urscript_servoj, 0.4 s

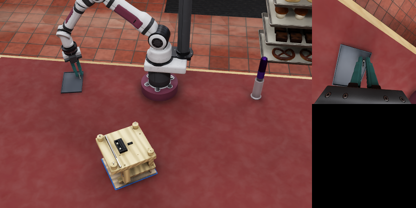R joints 94 47 98 -19 47 -126, -48 -397 17, -7 10 -99, -41 90 12, 11. Camera 1340 169 1224, -71 -10 -70, -13 99 -1
servoj([1.6456, 0.8223, 1.7171, -0.3261, 0.8175, -2.1928])
rq_move(221)

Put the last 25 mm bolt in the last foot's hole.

servoj([1.6457, 0.8242, 1.7165, -0.3264, 0.8176, -2.1926])
rq_move(244)
